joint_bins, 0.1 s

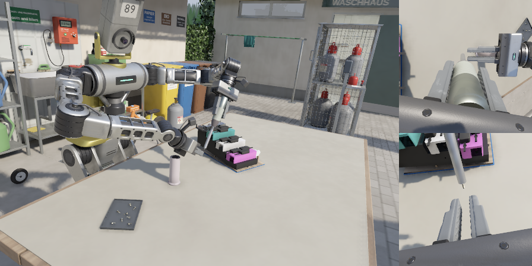R joints 77 38 -96 100 -81 25 -27, 476 19 109, 21 80 -57, 97 -25 0, 13. L joints 89 40 -72 87 -74 83 22, 507 111 254, 6 -50 -87, -45 -79 42, 34. Torso joints 355. Base. Camera 963 -850 526, -46 83 -32, 86 51 7

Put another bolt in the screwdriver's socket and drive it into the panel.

133 135 128 133 127 136 122 29 132 127 126 124 124 133 125 55 128 128 128 128
